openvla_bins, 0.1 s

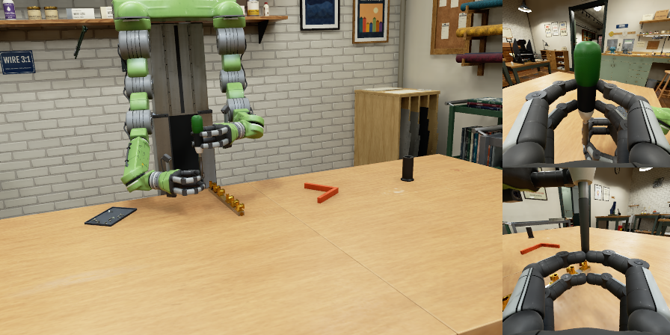R -151 49 1386, 95 4 -32, -32 25 -91, 0, tips 18 -7 130, 18 7 130, -18 7 130, -18 -7 130. L -161 -87 1356, -66 22 -72, -75 -11 65, 22, tips 18 19 145, 18 -19 145, -18 -18 145, -18 19 146. Base. Camera 1242, -5 -97 -25

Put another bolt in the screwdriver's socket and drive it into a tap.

128 128 128 128 128 128 6 128 127 128 128 128 128 128 129 128 128 127 128 128 128 128 128 128 128 14 128 128 128 128 128 128 128 128 128 128 128 128 128 128 128
